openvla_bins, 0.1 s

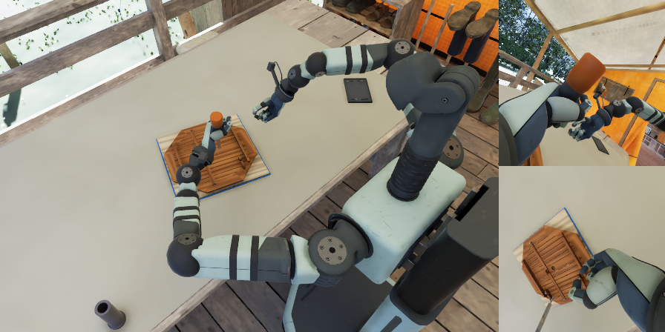R 14 -164 1190, -86 50 3, 21 31 93, 6, tips 15 26 90, 15 52 92, 6 37 62, -8 34 55. L -41 -122 1038, 93 -35 13, 37 87 -32, 0, tips 29 -53 87, 17 -31 58, 5 -30 58, -8 -28 52. Base. Camera 994, -4 -62 -79

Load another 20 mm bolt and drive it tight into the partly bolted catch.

122 134 129 139 122 122 21 128 128 128 128 128 128 128 128 128 128 128 128 114 134 129 116 133 128 2 128 128 128 128 128 128 128 128 128 128 128 128 128 128 128
